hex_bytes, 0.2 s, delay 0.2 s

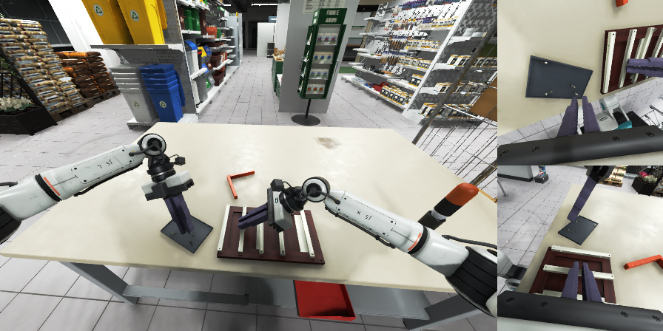R -19 482 314, -75 66 5, 6 0 100, 9. L -187 458 280, 30 85 -43, 94 -33 1, 11. Base. Head 4 38. Camera 520, 0 61 79, 100 0 0

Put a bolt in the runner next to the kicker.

800800800800800800ED17F47FB8197CE7A9638E9F800800800800800
